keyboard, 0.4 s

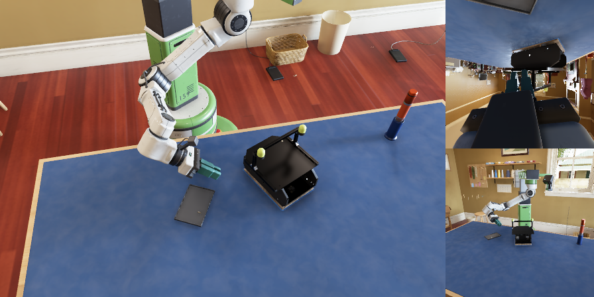R -23 927 705, 84 53 -8, -3 19 98, 10. Base. Camera 1819, 0 75 66, 100 0 0

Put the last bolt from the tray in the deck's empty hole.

> a49 f69 s23 i9 e5 l4
